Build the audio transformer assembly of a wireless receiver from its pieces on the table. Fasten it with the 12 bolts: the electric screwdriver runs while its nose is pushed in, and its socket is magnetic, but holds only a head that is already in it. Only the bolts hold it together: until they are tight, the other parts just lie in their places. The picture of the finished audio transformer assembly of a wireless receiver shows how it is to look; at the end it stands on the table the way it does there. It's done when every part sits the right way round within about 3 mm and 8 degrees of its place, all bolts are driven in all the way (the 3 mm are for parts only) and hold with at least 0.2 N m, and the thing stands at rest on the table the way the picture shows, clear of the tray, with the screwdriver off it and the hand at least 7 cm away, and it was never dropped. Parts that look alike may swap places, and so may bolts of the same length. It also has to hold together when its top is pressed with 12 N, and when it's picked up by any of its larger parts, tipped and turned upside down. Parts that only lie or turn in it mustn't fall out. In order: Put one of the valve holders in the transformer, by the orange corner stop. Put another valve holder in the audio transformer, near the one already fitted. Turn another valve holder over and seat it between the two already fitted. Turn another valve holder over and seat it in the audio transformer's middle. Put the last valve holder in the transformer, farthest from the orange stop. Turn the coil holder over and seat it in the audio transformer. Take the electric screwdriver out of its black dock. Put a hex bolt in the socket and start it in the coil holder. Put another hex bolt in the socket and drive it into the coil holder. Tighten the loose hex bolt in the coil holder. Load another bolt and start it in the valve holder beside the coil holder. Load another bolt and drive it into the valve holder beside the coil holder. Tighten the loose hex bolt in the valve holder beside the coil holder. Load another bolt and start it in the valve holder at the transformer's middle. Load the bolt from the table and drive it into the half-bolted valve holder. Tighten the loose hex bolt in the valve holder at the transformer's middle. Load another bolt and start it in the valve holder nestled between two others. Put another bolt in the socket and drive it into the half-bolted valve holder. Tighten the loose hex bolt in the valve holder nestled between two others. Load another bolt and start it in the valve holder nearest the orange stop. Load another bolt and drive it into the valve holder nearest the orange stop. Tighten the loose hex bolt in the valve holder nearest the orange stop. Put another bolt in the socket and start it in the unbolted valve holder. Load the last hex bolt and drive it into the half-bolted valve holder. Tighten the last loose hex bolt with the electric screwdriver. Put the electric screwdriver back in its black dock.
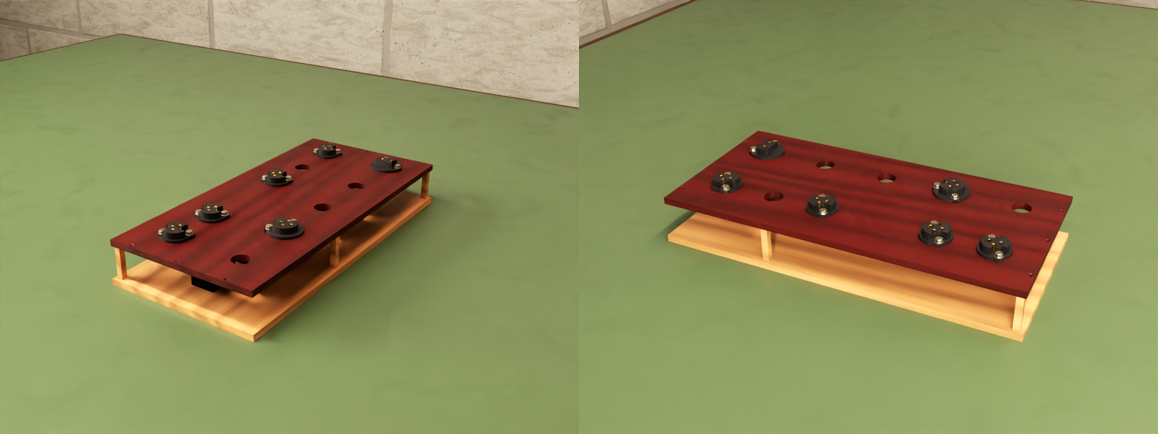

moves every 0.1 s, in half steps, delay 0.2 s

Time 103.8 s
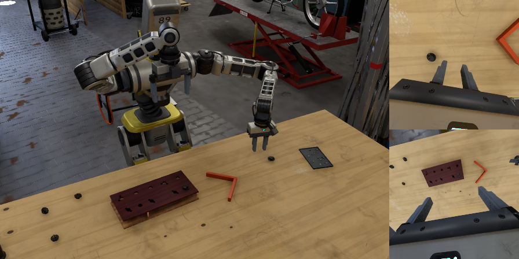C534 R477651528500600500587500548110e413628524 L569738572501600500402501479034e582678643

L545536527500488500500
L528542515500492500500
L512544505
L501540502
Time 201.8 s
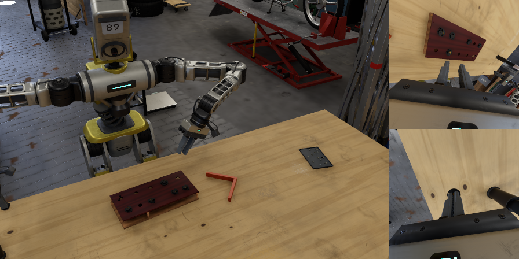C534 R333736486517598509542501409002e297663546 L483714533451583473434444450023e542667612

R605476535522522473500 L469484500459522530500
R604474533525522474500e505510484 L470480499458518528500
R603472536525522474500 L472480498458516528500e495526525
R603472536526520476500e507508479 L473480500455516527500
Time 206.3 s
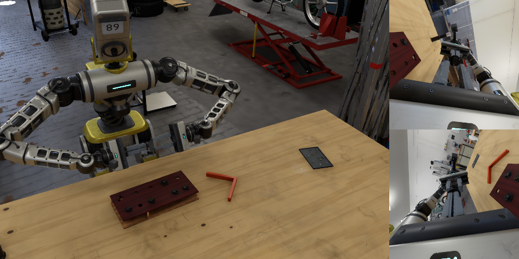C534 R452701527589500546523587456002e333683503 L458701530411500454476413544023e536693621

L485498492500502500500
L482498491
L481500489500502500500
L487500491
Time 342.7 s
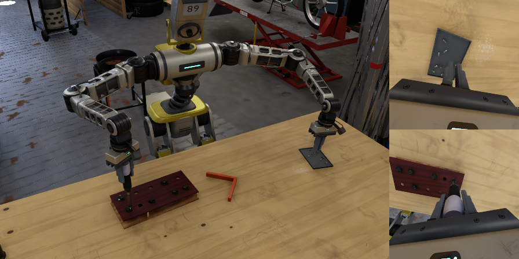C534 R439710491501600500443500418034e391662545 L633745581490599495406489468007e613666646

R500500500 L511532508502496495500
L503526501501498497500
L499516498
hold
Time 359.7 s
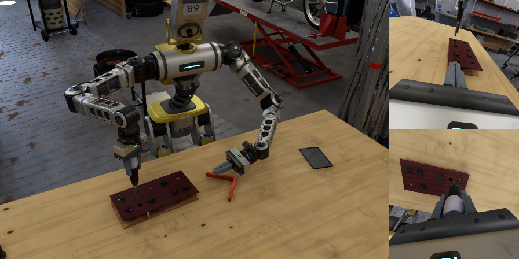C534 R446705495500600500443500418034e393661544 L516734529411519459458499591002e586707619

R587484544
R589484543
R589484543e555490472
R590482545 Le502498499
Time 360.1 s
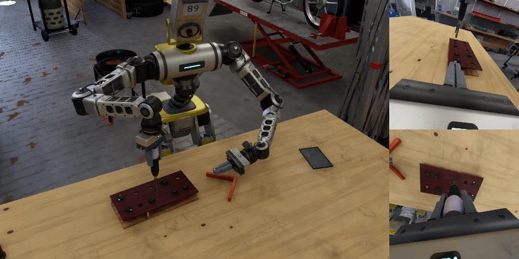C534 R464702505500600500443500418034e400661539 L516734529411519459458499591002e586707619

R590482545e565490474
R585480545 Le504504500
R583480541e569484481
R585488540e571482485
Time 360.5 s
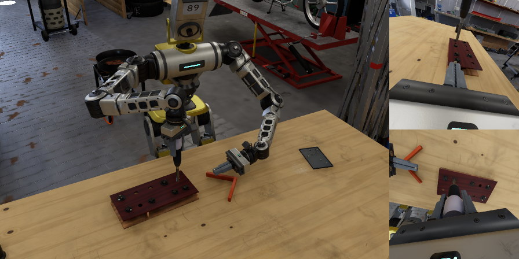C534 R484698514500600500443500418034e414660533 L516734529411519459458499591002e586707619

R587486539e573468490 Le502502499
R581490542
R571488543
R558490536
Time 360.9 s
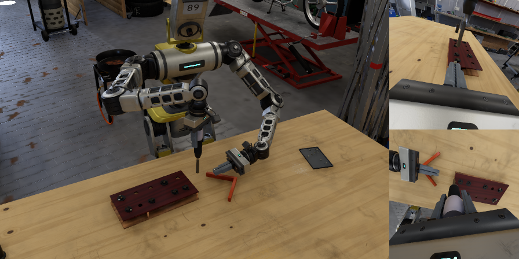C534 R502695523500600500443500418034e430655529 L516735529411519459458499591002e586707618

R543494523
R529498512
R516500505
R507500501
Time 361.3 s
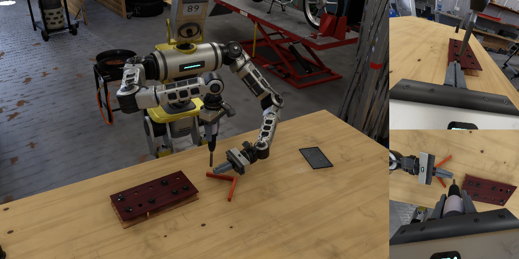C534 R514694530500600500443500418034e442653529 L516734529411519459458500591002e586707618

hold
hold
hold
hold
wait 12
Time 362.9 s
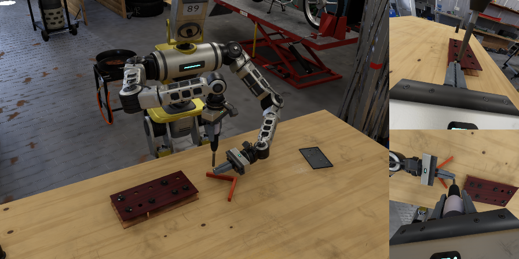C534 R515694530500600500443500418034e444654529 L516734529411519459458499591002e586707618

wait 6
L498498501
L497496504
L496492506
L496490509
L496488506
L499486503
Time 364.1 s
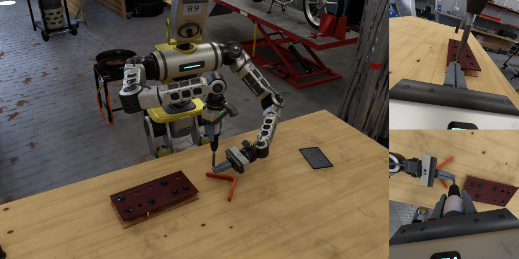C534 R515694530500600500443500418034e444653529 L515733530411519459458500591002e587707619

L500486500
L498486501
L498486501
L497486499
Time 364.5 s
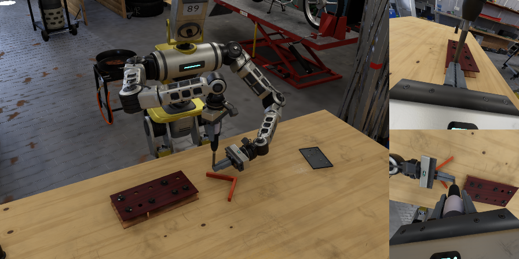C534 R515694530501600500443500418034e444653529 L515731530411520459458499591002e588706619

hold
L500494500
L500498500
L500506500
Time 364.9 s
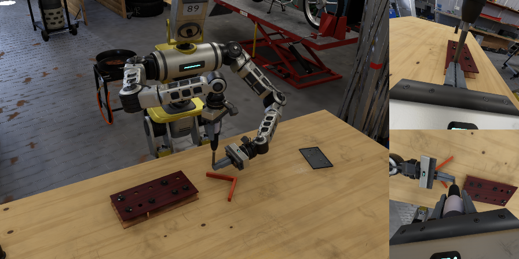C534 R515693530500600500443500418034e445653529 L515730530411520459458499591002e589705619

L500506500
hold
hold
hold
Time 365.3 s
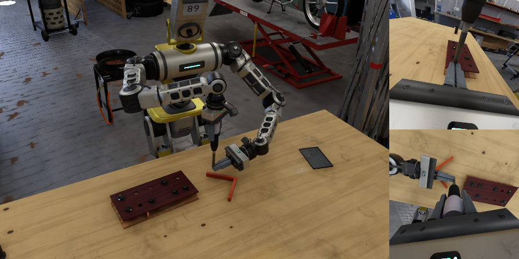C534 R515694530500600500443500418034e444653529 L515730530411519459458500591002e588706619

hold
hold
hold
hold
hold
hold
hold
R500500500
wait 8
L500500500500500500515
hold
hold
hold
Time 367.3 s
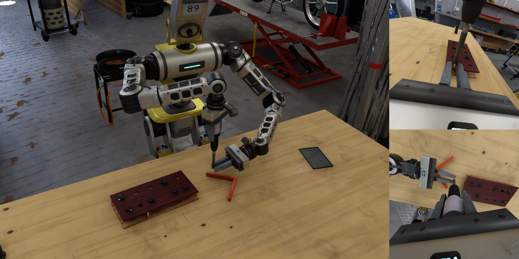C534 R515694530500600500443500418034e444653529 L515730530411520459458500591017e588706619

L501500502
L504500504
L512500505
L526502512
R497498499 L540502518504500498500
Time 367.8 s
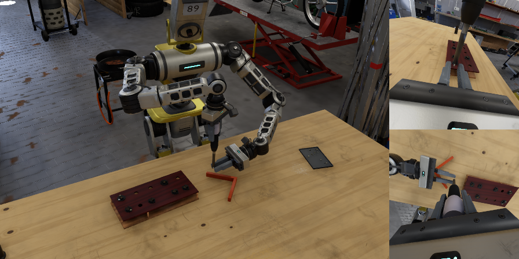C534 R515694530500600500443500418034e444654529 L515730530411520459458499591017e588706620

R487500497 L560504526510498493500
R475502490 L579504532515498490492
R457504481 L590506537521496485500
R440504474 L597510541529494481500
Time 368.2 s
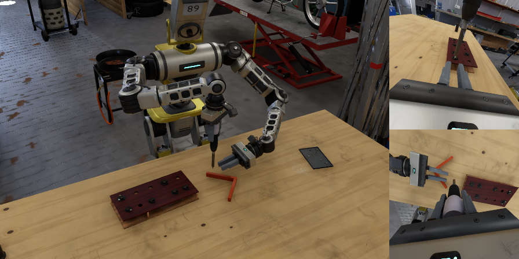C534 R514694530500600500443500418034e443654529 L524731534412523459457497590017e593703624

R420506466 L602514543531492478500
R410508463 L604516542532492475500
R408510459 L602516543532490475500e532440529
R410508458 L603516545532488475500
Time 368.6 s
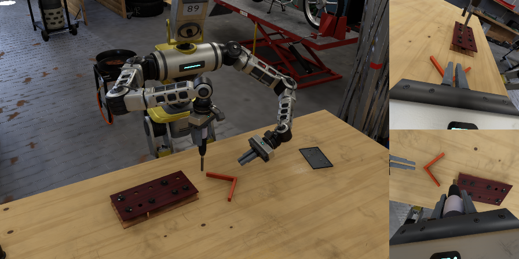C534 R502696524501600500443500418034e431655529 L545733543418542461452486587007e603692633

R410506458 L605514544532488475500
R409504461 L606514541531486473500
R407504462 L607514538529484472500
R407506462 L607516540529484472500
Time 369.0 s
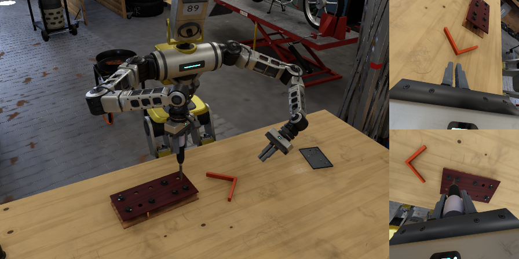C534 R482698515501600500443500418034e413657533 L568736553431565468441476577007e609681639

R408508459e441498534 L604516542529484472500
R406510455 L605514544527482473500
R404512456 L607510543524480472500
R406514460 L607510545523480470500
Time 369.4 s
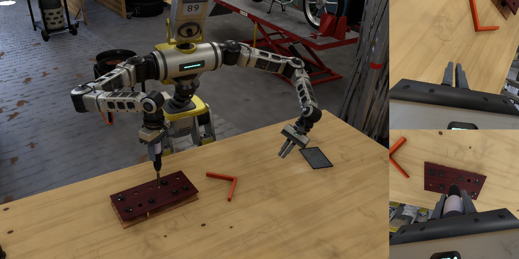C534 R461700507501600500443500418034e398658540 L591740562450584477427474563007e611674643

R417514463 L607510545522480469500
R432520472 L608514546522480469500
R450524480 L607518543521480470500
R467528488 L598522538517480471500
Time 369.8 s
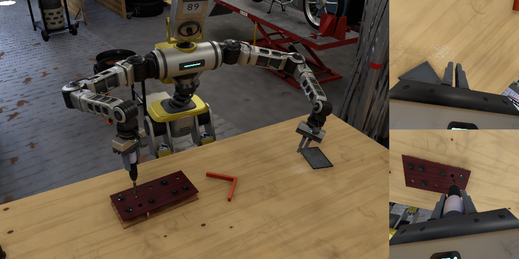C534 R442703498501600500443501418034e389659546 L614742571472595487414481547007e612670645

R482526496 L581528531512484476500
R493522499 L564534524508488480500
R498514501 L540540513504492487500
R502506499 L520538508504496494500
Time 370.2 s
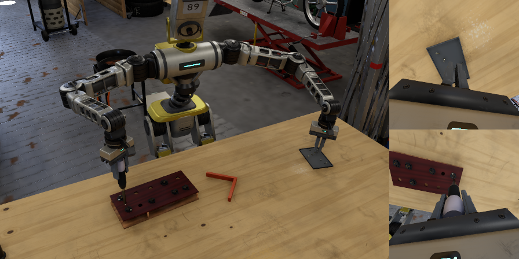C534 R434709494501600500443500418034e386660549 L635746580493600497405495532007e612670644

R503502501 L506528504
R503502501 L500518500
L499508498499500498500
hold
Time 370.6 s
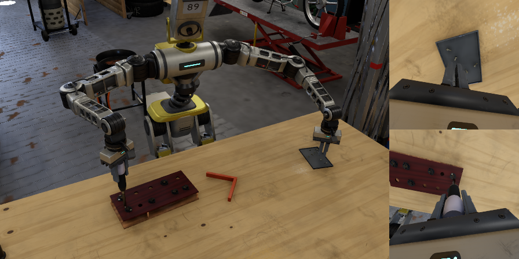C534 R433712494501600500443500418034e386661549 L641754582499600501404499528007e611673642

L500500500
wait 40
L500502500
L499506498500502500500
L497510499
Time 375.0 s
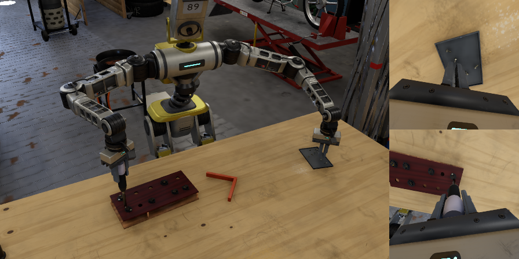C534 R434712494501600500443500418034e386661549 L641755582500600500404500528007e611673641

L497512499
R501498502 L499512498
L499510498
R501500502 L500508500
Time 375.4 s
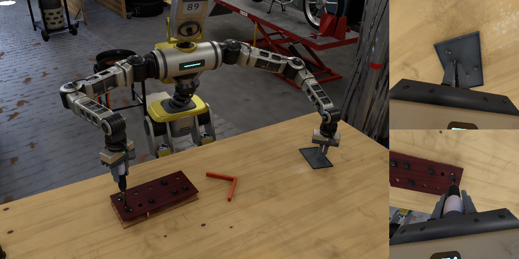C534 R434712494501600500443500418034e386661549 L641757582500600500404500529007e611674641

R500506500 L500508500
R500508500
R499508498
R500512500
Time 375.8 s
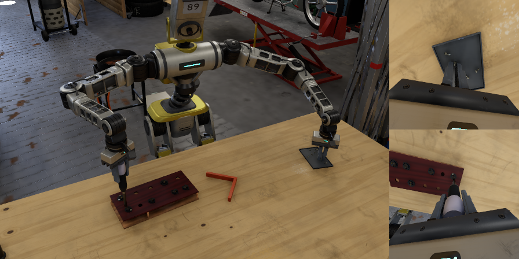C534 R434713495501600500443500418034e386661549 L641759581500600500404500529007e610675640

R498510501
R498504501
hold
hold
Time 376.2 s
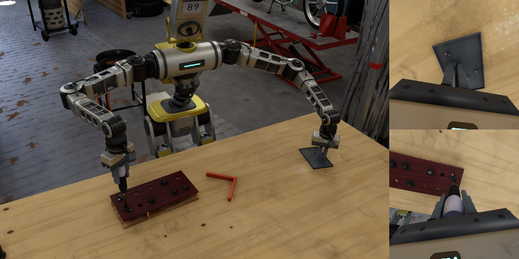C534 R434714494501600500443500418034e386661549 L641759581500600500404500529007e610675640

hold
hold
hold
hold
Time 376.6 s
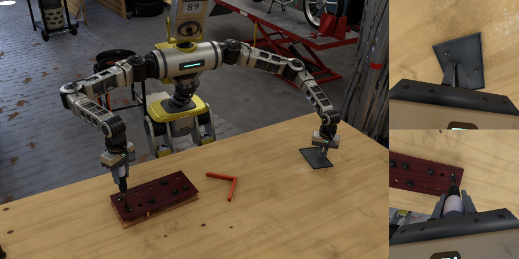C534 R434714494501600500443501418034e386661549 L641759581500600500404500529007e610675640

hold
hold
hold
hold
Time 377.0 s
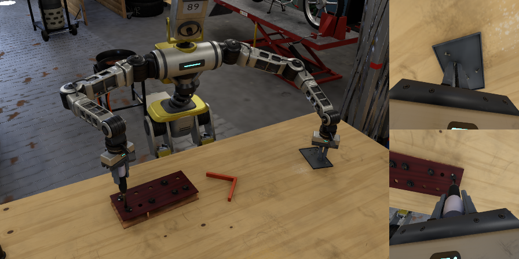C534 R434714494501600500443500418034e386661549 L641759581500600500404500529007e610675640

hold
hold
hold
hold
hold
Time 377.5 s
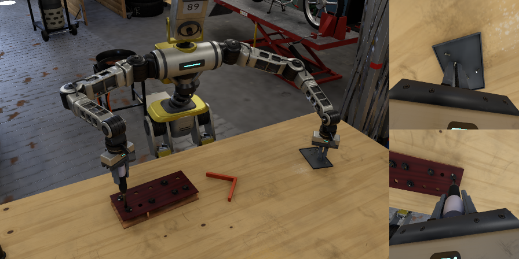C534 R434714494501600500443500418034e386661549 L641759581500600500404500529007e610675640

hold
hold
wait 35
L500502500500500500493
hold
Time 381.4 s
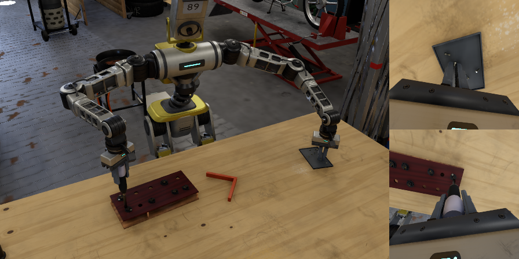C534 R434714494501600500443500418034e386661549 L641759581500600500404500529007e610675640

hold
hold
R498506501
R500510500 L500498500
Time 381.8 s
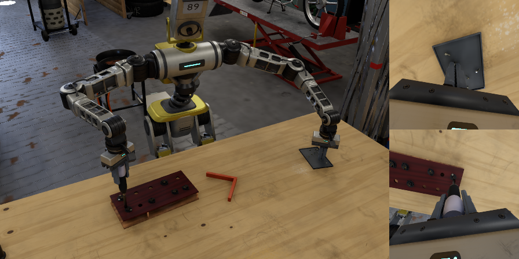C534 R434714494501600500443500418034e386661549 L641759581500600500404500529002e610675640

R501514502 L500490500
R501518502 L497476499
R498520501 L490464498499502503500
R498520501 L473458491497506508500
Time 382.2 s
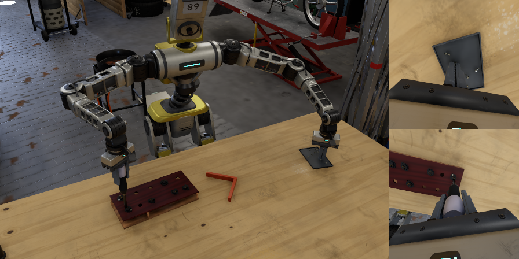C534 R434715494501600500443500418034e386662549 L641758581500600500404500529002e610675640

L454458485494508514500
R501522502 L435466472491512518500
L419476463487516522500
L407486457484518526500
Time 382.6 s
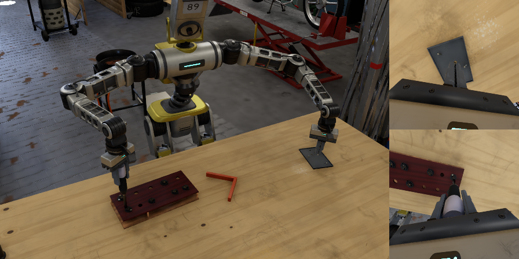C534 R434715494501600500443501418034e387662549 L633749579493600497406494534002e611671643

L401494458483518529500
L396492458483518529500
L394488459480518528500
R498522501 L395486456479518526500
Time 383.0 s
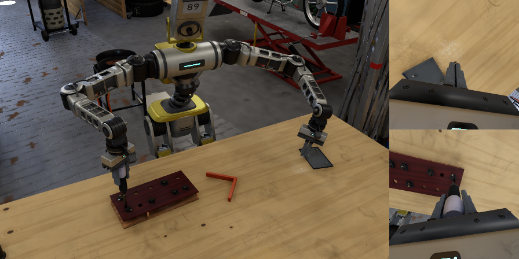C534 R434715494500600500443500418034e387662549 L613746570473596487414482547002e611672644

L399486455478518527500
L399488455478516527500e493516481
R499522503 L398488457477516525500
L401490458476516523500
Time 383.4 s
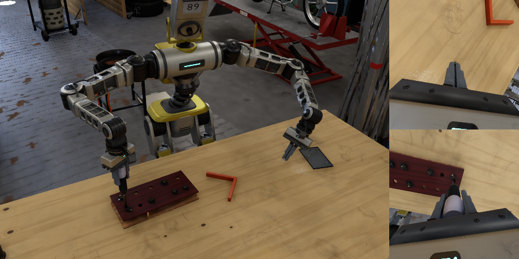C534 R434715494501600500443501418034e387662549 L590743560453585478426475562002e610676642

R500520504 L401492458474514524500
R499522503 L395492456472514525500
L391490456471514523500
L393488457473512522500
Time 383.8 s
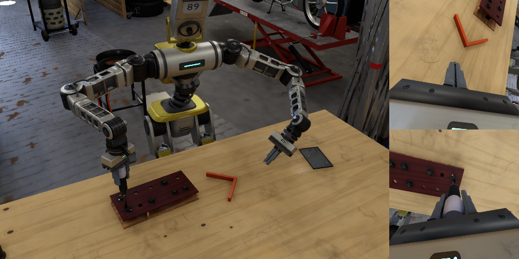C534 R434715494500600500443500418034e387662549 L568741551435570470438475575002e608682637

L398484457473510522500
R501520502 L402486460471508523500
L403488464471508522500e463548471
L403490464471508522500
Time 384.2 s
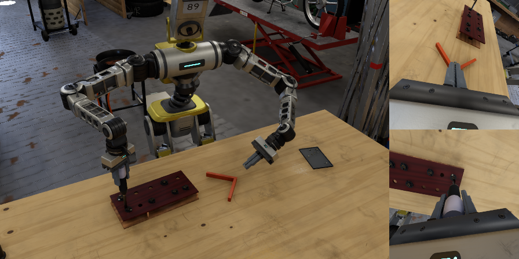C534 R434716494500600500443500418034e387662549 L545738541422551464449482584002e602691630

L407490462471506522500
L419492467474504520500
L436492474480504514500
L457494481487502509500
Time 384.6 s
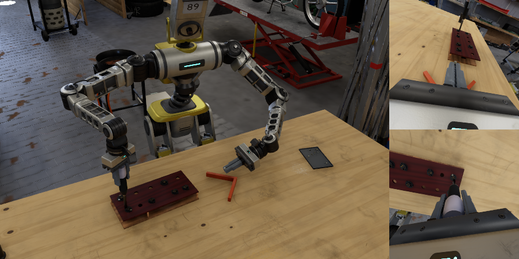C534 R434716494500600500443500418034e387662549 L524735533413529460456493590002e592702623

L474496488492500506500
L488498495495500503500
hold
hold
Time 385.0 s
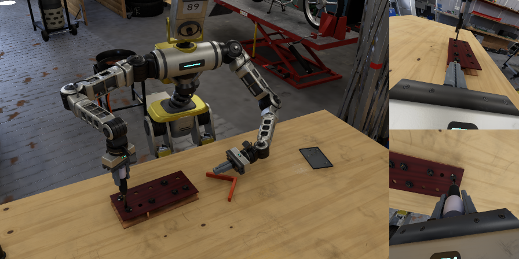C534 R434716494500600500443500418034e387662549 L516734529411519459458499591002e584709620

hold
R498512501
R498504501500496500500
R498498501502492499500
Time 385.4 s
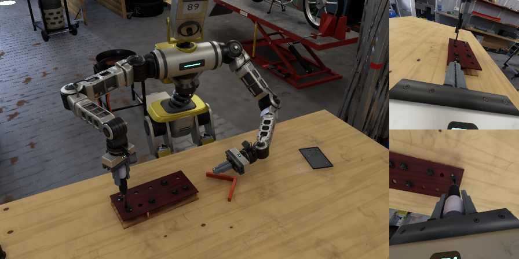C534 R434716494500600500443500418034e387662549 L516734529411519459458500591002e584709620

R499496503502490499500
R499492503
R501486502
R501476502
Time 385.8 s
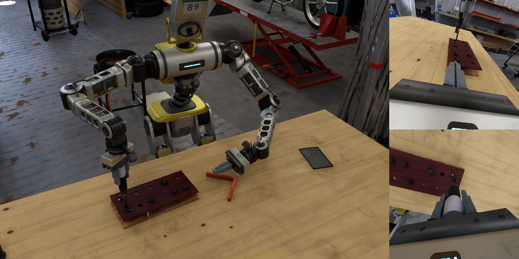C534 R434715495501600500447500415034e386662549 L516734529411519459458500591002e584709620

R503472501
R511482495500502500500
R519494488500506500500
R519502488498508501500
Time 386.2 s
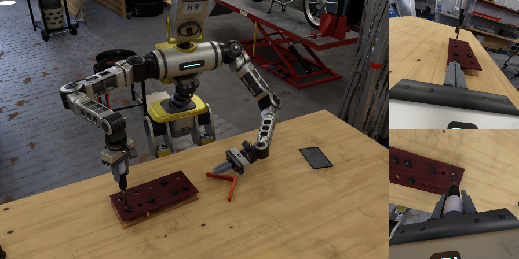C534 R434711495501600500447501415034e387661549 L516734529411519459458500591002e584709620

R515506490498508501500
R510508493 L500500500
R506506495
hold
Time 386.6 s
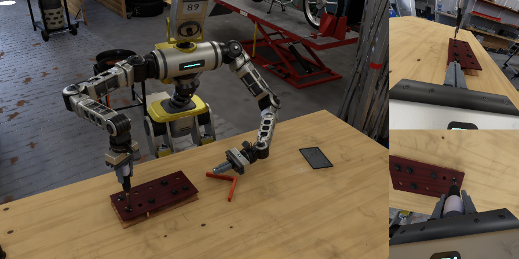C534 R438711492500600500443500418034e390662546 L516734529411519459458500591002e584709620

hold
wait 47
R500500500
R503502501
R503506501
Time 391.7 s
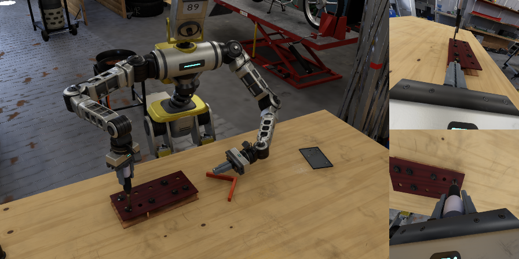C534 R438712492500600500443500418034e390662546 L516734529411519459458500591002e584709620

R501506502
R501508502
R501512502
R500518500
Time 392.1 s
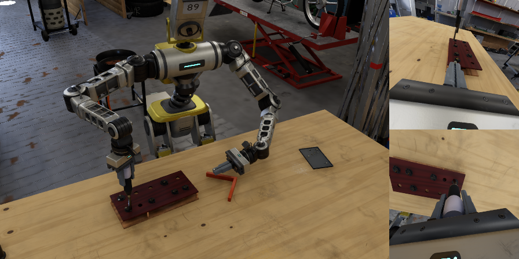C534 R439714492500600500443500418034e390662546 L516734529411519459458500591002e584709620

R500520500502500499500
R498518501
R501514502
hold
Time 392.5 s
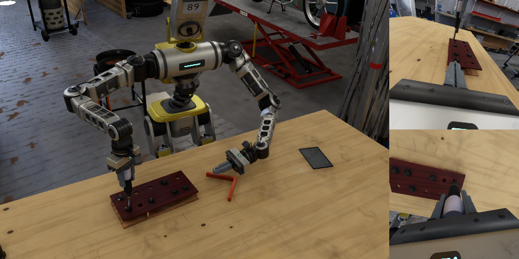C534 R439715492500600499442500418034e390663546 L516734529411519459458500591002e584709620

R500514500
hold
hold
R500516500
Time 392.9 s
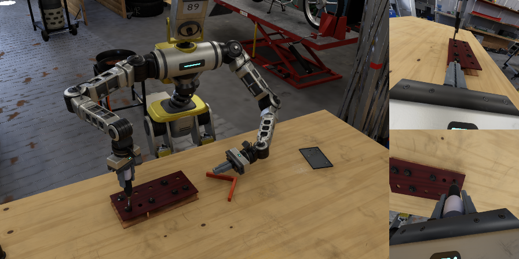C534 R439715492500600500442500418034e391663546 L516734529411519459458500591002e584709620

hold
hold
R501514502
hold
